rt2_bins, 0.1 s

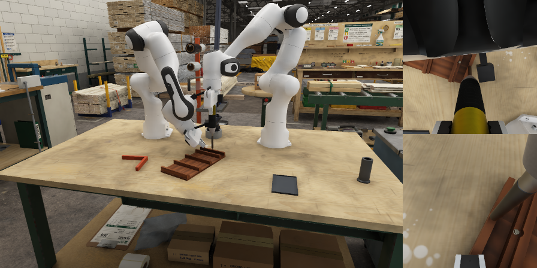R 253 -2 40, -11 67 -74, 99 16 0, 0. L 273 53 229, 1 0 -100, -100 1 -1, 35. Camera 1548 340 538, -92 -25 -31, -25 97 -2

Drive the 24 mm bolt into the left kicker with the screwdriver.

0 128 128 128 128 128 128 255 129 128 128 128 128 128 168
